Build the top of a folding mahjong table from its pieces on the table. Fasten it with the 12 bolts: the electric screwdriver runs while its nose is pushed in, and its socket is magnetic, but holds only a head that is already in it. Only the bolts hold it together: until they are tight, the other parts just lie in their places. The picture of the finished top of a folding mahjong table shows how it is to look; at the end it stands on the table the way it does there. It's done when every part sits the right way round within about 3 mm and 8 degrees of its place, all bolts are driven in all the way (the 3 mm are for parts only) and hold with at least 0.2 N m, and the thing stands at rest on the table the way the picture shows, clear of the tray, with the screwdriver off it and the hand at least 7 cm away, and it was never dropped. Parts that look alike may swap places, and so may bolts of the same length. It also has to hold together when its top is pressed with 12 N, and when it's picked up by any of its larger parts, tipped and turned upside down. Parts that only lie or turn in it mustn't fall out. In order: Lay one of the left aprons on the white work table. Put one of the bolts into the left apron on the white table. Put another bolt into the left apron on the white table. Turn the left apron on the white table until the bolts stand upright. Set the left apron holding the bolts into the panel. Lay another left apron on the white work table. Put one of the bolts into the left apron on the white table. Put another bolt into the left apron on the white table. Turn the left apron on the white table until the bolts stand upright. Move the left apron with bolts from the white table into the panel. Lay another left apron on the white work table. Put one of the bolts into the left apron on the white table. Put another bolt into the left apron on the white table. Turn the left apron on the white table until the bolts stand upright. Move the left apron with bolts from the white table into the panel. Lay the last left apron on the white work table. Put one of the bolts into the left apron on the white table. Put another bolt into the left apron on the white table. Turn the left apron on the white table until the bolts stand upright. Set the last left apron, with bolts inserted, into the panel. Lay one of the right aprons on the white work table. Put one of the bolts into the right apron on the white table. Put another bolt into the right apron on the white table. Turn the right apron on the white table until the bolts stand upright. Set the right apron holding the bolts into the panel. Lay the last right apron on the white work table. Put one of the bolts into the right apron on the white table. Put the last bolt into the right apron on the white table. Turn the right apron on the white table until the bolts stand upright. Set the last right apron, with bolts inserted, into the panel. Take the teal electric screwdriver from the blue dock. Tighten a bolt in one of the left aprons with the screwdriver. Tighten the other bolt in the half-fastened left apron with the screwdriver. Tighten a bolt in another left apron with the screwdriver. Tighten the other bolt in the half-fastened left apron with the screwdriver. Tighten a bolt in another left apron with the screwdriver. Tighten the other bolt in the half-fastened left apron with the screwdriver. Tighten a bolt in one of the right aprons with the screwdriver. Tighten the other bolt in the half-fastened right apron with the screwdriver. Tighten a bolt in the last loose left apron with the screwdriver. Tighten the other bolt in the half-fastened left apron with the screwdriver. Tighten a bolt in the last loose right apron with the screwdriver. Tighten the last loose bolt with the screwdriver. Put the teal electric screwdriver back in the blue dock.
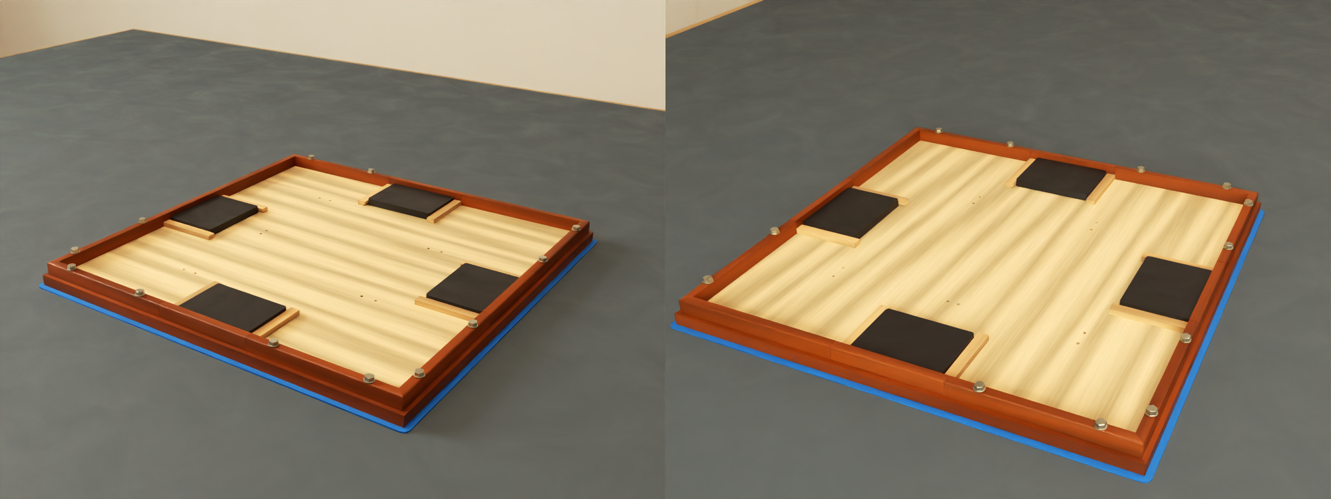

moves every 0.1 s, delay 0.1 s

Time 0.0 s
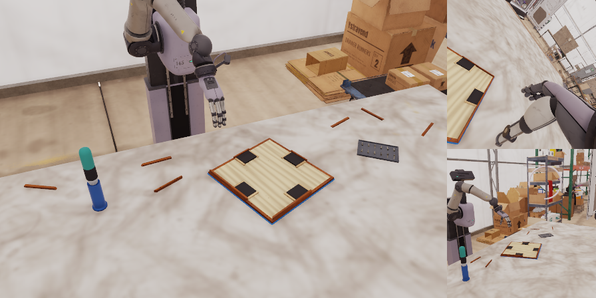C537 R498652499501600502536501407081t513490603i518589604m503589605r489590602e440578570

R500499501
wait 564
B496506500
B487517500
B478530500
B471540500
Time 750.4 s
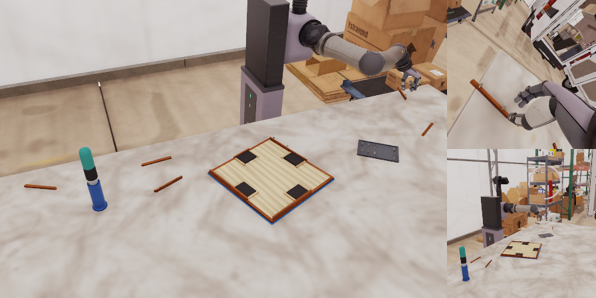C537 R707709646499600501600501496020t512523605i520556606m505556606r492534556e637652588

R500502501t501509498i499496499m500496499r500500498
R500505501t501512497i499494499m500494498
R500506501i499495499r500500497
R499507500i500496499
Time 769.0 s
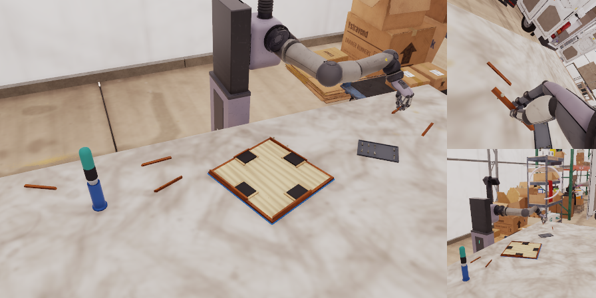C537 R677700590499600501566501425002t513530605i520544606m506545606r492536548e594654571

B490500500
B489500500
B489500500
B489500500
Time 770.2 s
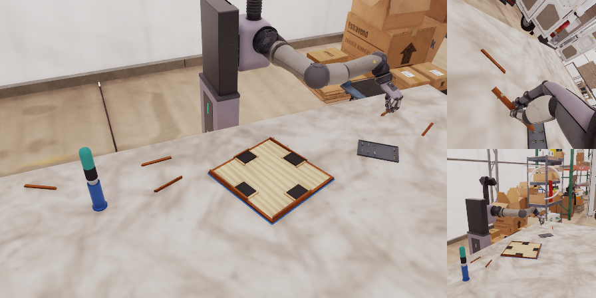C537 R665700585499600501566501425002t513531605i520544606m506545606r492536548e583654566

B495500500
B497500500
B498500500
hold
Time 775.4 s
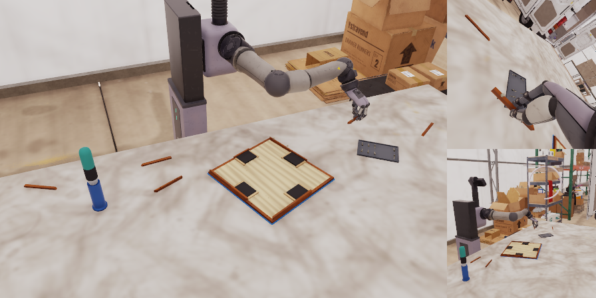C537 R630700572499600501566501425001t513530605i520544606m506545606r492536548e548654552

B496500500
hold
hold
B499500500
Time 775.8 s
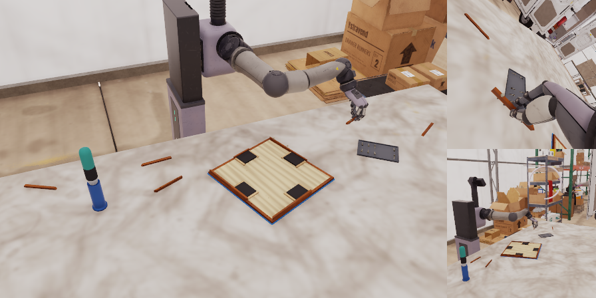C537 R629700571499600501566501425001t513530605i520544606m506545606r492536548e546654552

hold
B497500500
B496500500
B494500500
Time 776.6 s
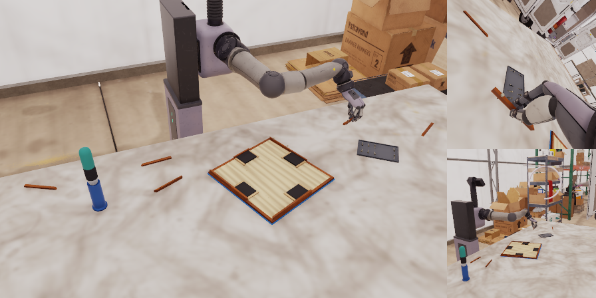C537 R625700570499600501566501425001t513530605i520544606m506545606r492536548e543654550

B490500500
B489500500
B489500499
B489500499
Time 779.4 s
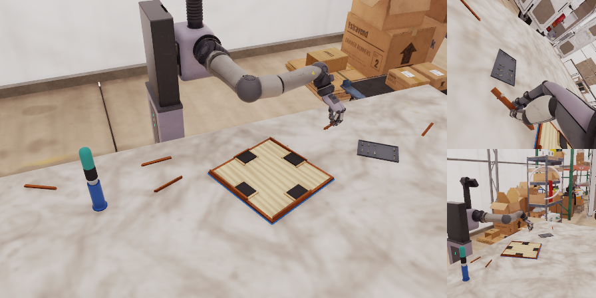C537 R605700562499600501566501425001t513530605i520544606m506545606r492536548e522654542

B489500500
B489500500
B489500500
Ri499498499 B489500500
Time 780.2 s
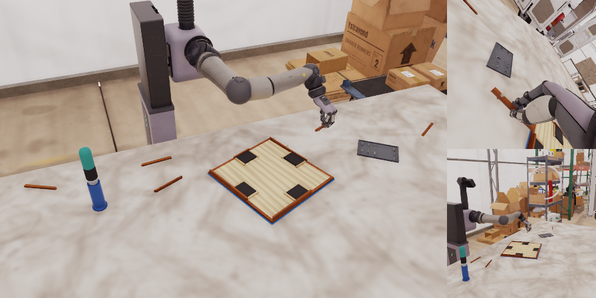C537 R597699559499600501566501425001t513530605i520544606m506545606r492536548e514654539

B493500500
B494500500
B495500500
B497500500
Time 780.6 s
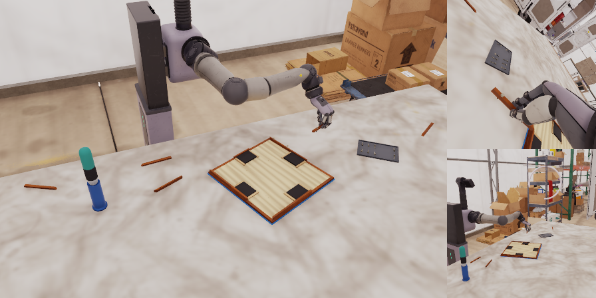C537 R594700558499600501566501425001t513530605i520544606m506545606r492536548e512654538

B498500500
hold
B499500500
B498500500
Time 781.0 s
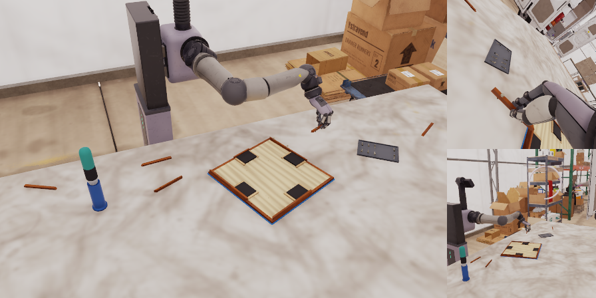C537 R594700557499600501566501425001t513530605i520544606m506545606r492536548e511654538

B497500500
B496500500
B495500500
B493500500
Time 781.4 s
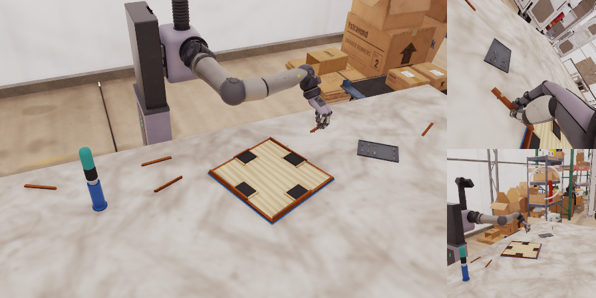C537 R592700557499600501566501425001t513530605i520544606m506545606r492536548e509654538

B492500500
B491500500
B491500500
B490500500
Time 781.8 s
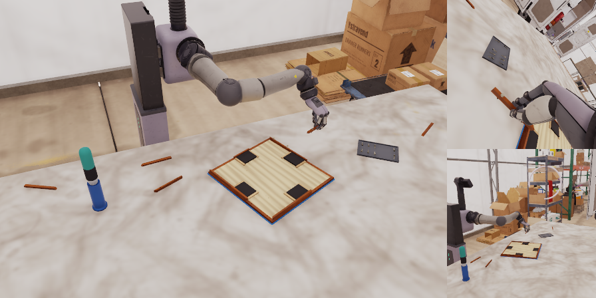C537 R589700556499600501566501425001t513530605i520544606m506545606r492536548e507654537

B490500500
B489500500
B489500500
B489500500
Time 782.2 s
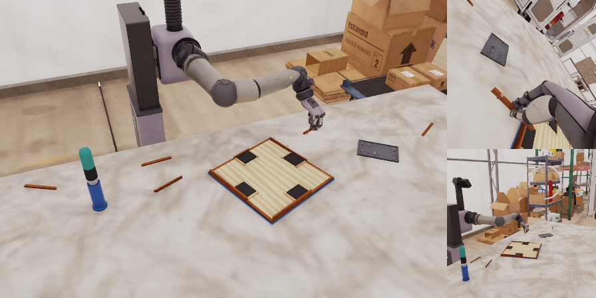C537 R585700554499600501566501425001t513530605i520544606m506545606r492536548e502654535

B490500500
B490500500
B490500500
B490500500
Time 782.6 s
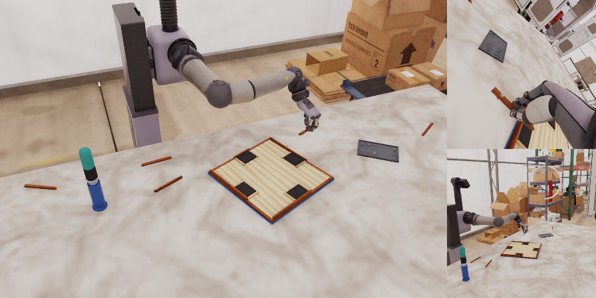C537 R581700552499600501566501425001t513530605i520544606m506545606r492536548e499654533

B491500500
B493500500
B494500500
B495500500
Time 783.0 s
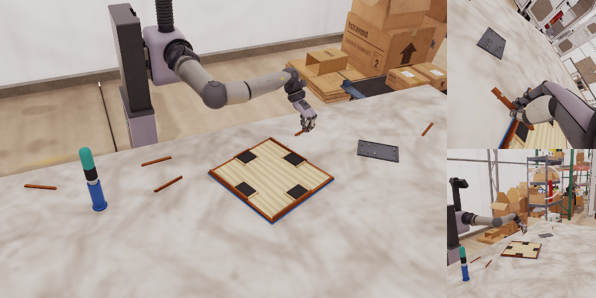C537 R577700551499600501566501425002t513530605i520544606m506545606r492536548e495654532

B496500500
B497500499
hold
hold
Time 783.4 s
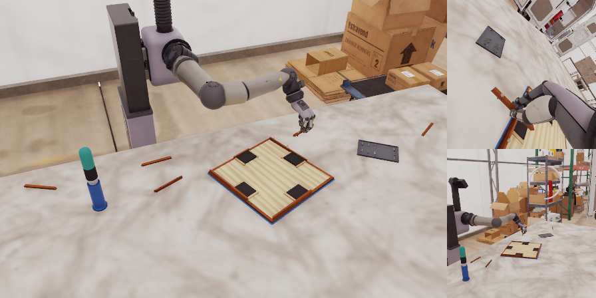C537 R576700550499600501566501425002t513530605i520544606m506545606r492536548e493654531

B499500501
B498500500
B497500500
B497500500
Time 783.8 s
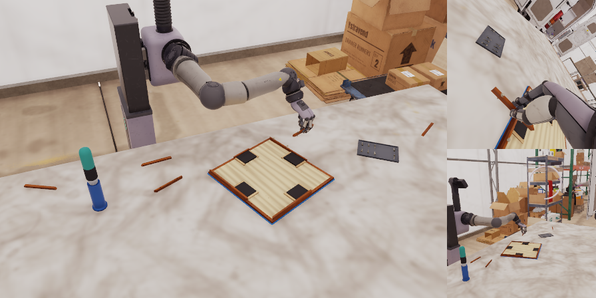C537 R576700550499600501566501425002t513530605i520544606m506545606r492536548e493654531

B496500500
B494500500
B493500500
B493500500
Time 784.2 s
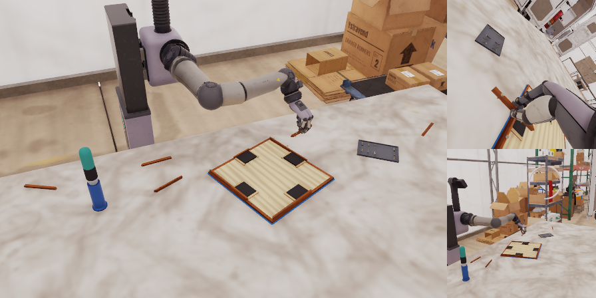C537 R574700550499600501566501425002t513530605i520544606m506545606r492536548e492654531

B492500500
B491500500
B490501500
B490501500
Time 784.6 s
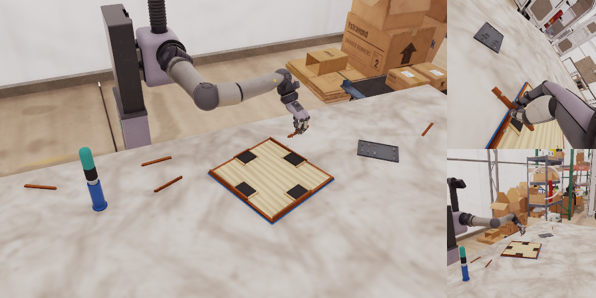C537 R571700548499600501566501425002t513530605i520544606m506545606r492536548e488654529

B489500500
B488500500
B487500500
Rt501511496i499497498 B487500500
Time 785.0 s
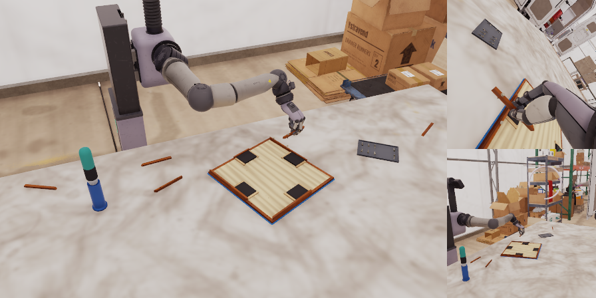C537 R566700547499600501566501425002t513530605i520544606m506545606r492536548e484654528

B486500500
B485500500
Ri500498499 B485500499
Rt501512497 B484500499
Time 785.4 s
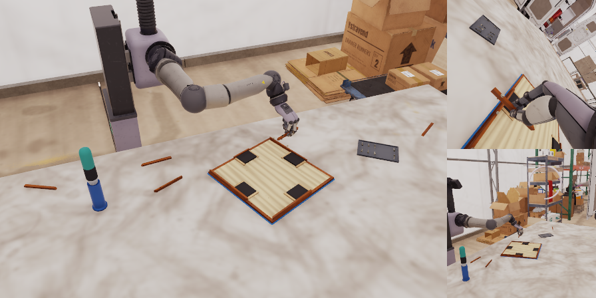C537 R560700544499600501566501425002t512530605i520543606m506544606r492536548e479654526

B484500500
B483500500
B483500500
B482500500
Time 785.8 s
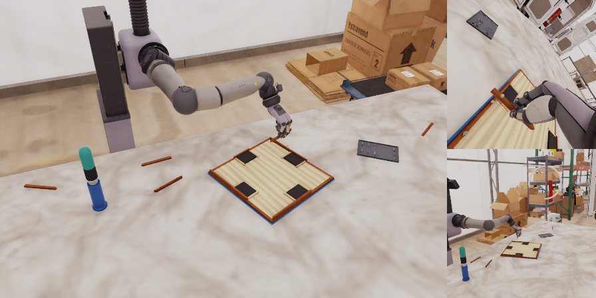C537 R554700542499600501566501424002t512530605i520543606m506544606r492536548e472654523

B482500500
B482500500
Rt502512496 B482500500
B481501500
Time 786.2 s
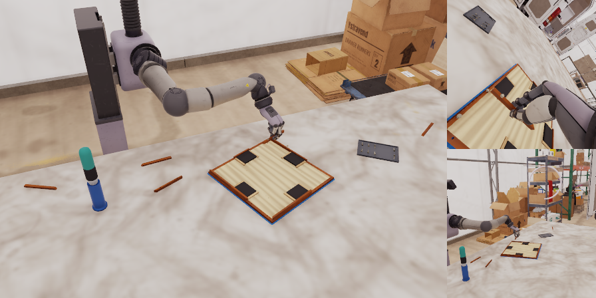C537 R547700539499600501566501424001t512530605i520543606m506544606r492536548e465654520

B481501500
B481500500
B481500499
B481500499
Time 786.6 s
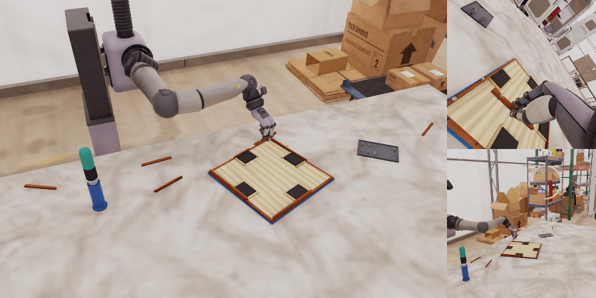C537 R539699536499600501566501424001t513530605i520543606m506544606r492536548e458654518

B481500500
B481500500
B482500500
B482500500
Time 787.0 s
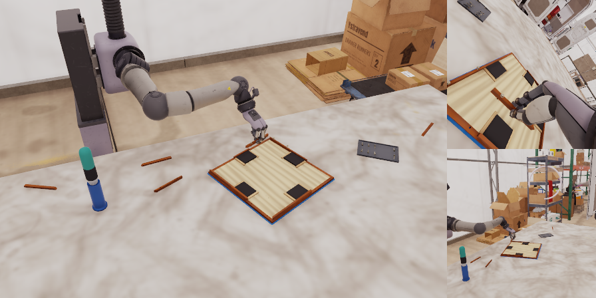C537 R532700533499600501565501424001t513530605i520543606m506544606r492536548e450654515

B482500500
B482500500
B482500500
B482500500
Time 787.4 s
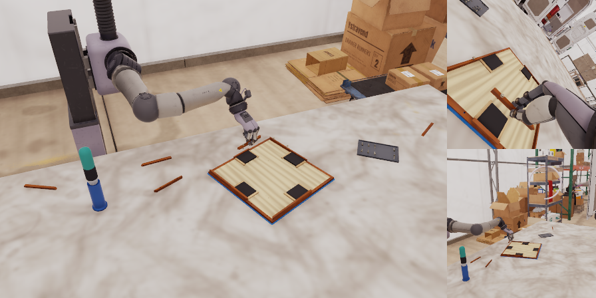C537 R525700530499600501565501424001t513530605i520543606m506544606r492536548e443654512

B483501500
B484501500
B484500500
B484500499
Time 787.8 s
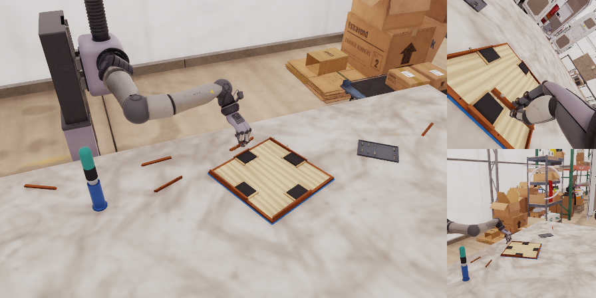C537 R517700528499600501565501424001t513530605i520544606m506544606r492536548e434654509

B485500499
B486500500
B486500500
B487500500
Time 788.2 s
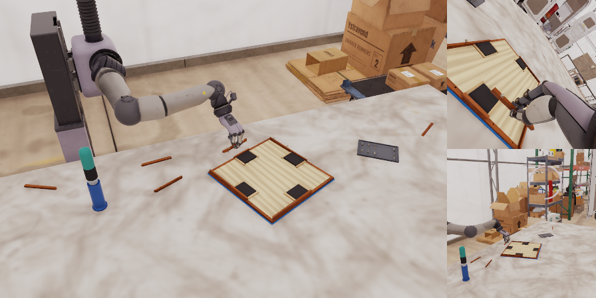C537 R511700525499600501565501424001t513530605i520544606m506544606r492536548e429654507

B488500500
B489500500
B489500500
B490500500
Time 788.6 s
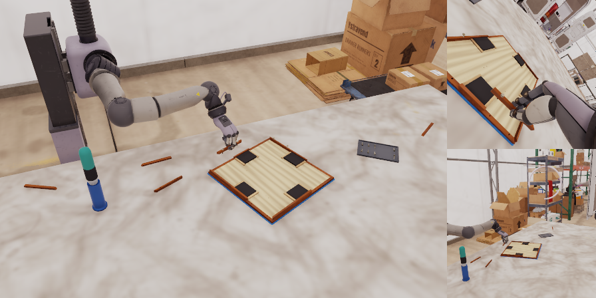C537 R507700524499600501565501424001t513530605i520544606m506544606r492536548e424654505

B490500500
B491500500
B492500500
B494500500
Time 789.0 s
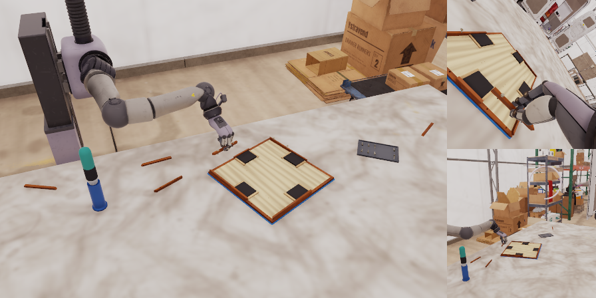C537 R503700522499600501565501424002t513530605i520544606m506544606r492536548e421654504

B495500500
B495500500
Ri499498499 B496500500
B497500500
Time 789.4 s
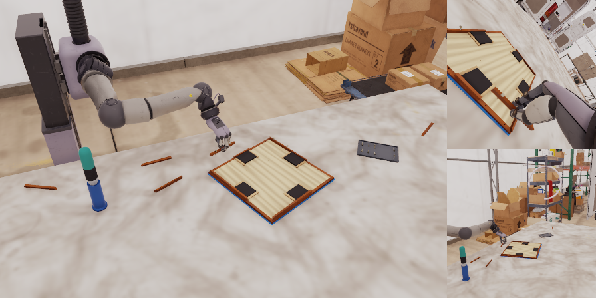C537 R502700522499600501565501424002t513530605i520544606m506544606r492536548e419654503

B498500500
hold
hold
hold
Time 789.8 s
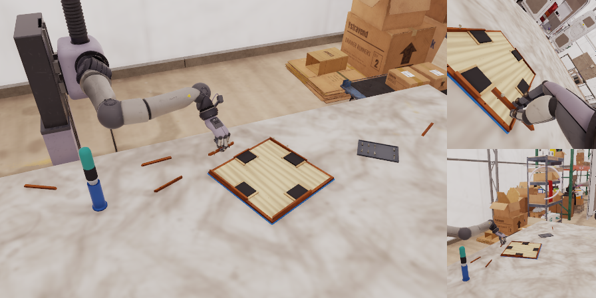C537 R501700521499600501565501424001t513530605i520544606m506544606r492536548e418654503

hold
hold
hold
hold
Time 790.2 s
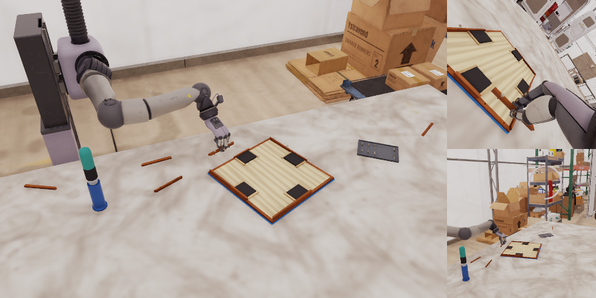C537 R501700521499600501565501424001t513530605i520544606m506544606r492536548e418654503

hold
hold
hold
hold
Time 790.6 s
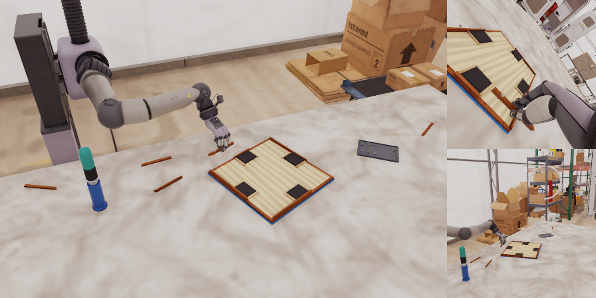C537 R501700521499600501565501424001t513530605i520544606m506544606r492536548e418654503

Ri500498499
hold
hold
R499501501
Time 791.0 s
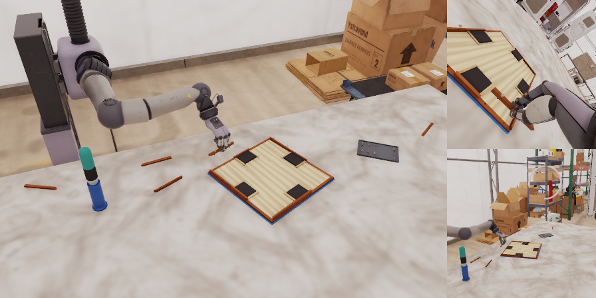C537 R501700521499600501565501424001t513530605i520544606m506544606r492536548e418654503

R499505500
R498512500
R497520499
R497523499
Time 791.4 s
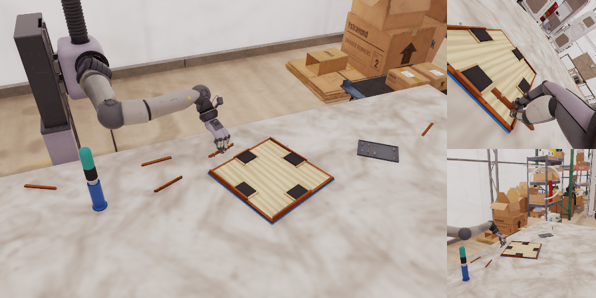C537 R500703521499600501565501424001t513530605i520544606m506544606r492536548e418654502

R498521500
R499516500
R499511501500499499500
R499506501
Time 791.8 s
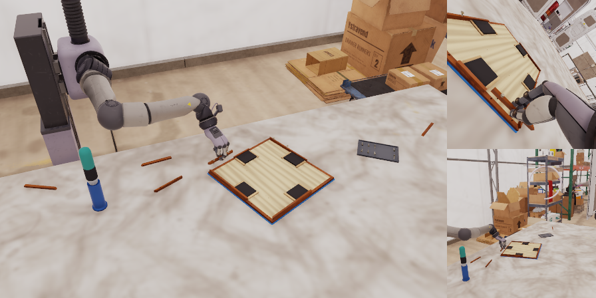C537 R500709521499600501565501424001t513530605i520544606m506544606r492536548e418655502

hold
hold
hold
hold
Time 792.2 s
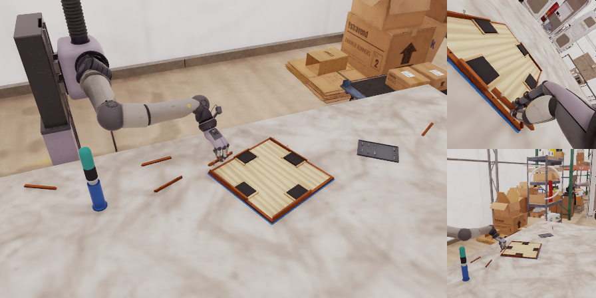C537 R500711521500600501566501425001t513530605i520544606m506544606r492536548e418655502

hold
hold
hold
hold
hold
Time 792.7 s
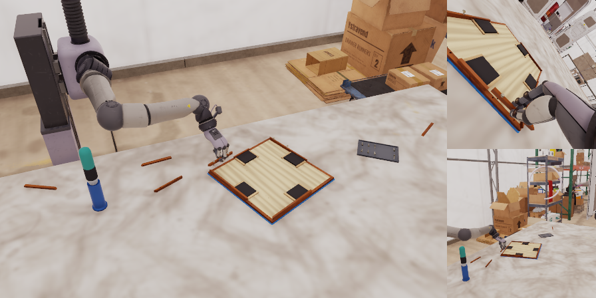C537 R500711521500600501566501425001t513530605i520544606m506544606r492536548e417655502

hold
hold
hold
hold
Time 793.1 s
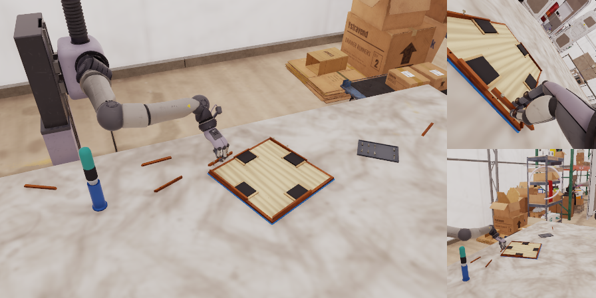C537 R500711521500600501566501425001t513530605i520544606m506544606r492536548e417655502

hold
hold
hold
hold
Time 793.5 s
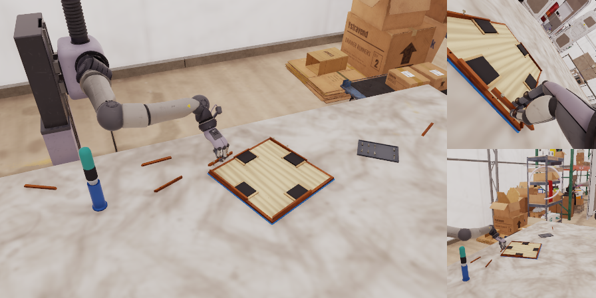C537 R500711521500600501566501425001t513530605i520544606m506544606r492536548e417655502

hold
hold
R500500501500501500500
R500501501499502501500
R500503501499503501500
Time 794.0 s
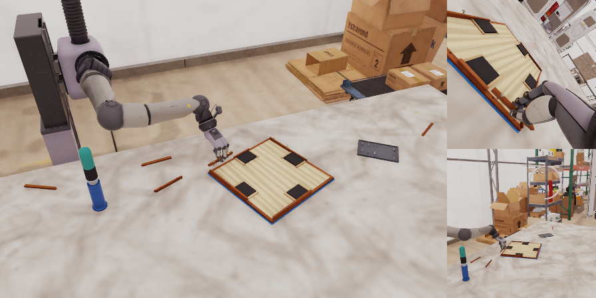C537 R500711521500600501565501424001t513530605i520544606m506544606r492536548e418655502

R500504501498504502500
R500504501499505501500
R500503501499504501500i499498499
R500503501
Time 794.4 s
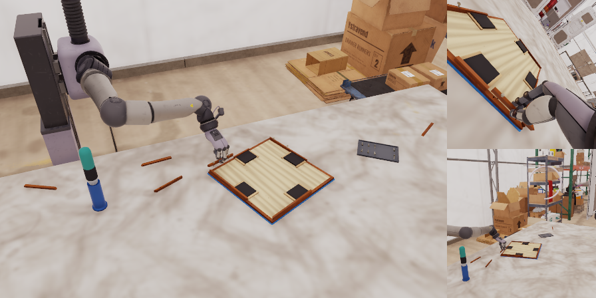C537 R500712521498600500561501421002t513530605i520544606m506544606r492536548e421653504

R500503501
R500504501
R499504501
R499504501
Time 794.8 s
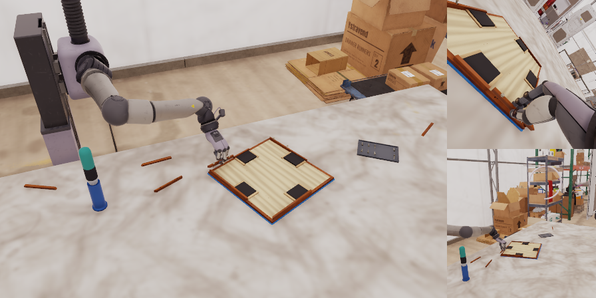C537 R500714521498600499561501420001t513530605i520544606m506544606r492536548e421652504

R500503501
R501502501t501512496
R501502501501500499500
R500502501502500498500
